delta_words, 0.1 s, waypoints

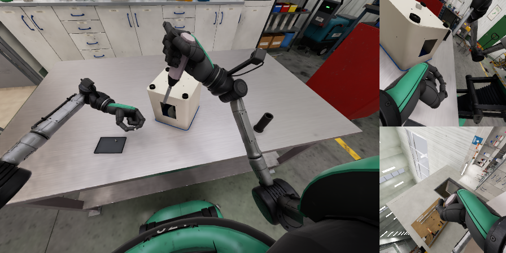R -59 106 289, -81 -36 -46, -33 -37 87, 0, tips 36 65 102, 20 36 70, 5 35 71, -9 30 68, -21 28 67. L -192 404 268, 42 42 -80, -84 -17 -52, 0, tips 18 -41 105, 19 -54 107, 7 -45 63, -10 -43 56, -22 -42 51. Base. Camera 509, 3 81 59, 100 -3 0

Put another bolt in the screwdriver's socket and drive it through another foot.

R left 2 tipaway 0t498507496i501506482m499507485r499510480l498513481 L right 3 up 2 away 2 tipnear 2 ccw 3 tipright 1t501496498i501504498m500500501r499500500l500500500 B500501500
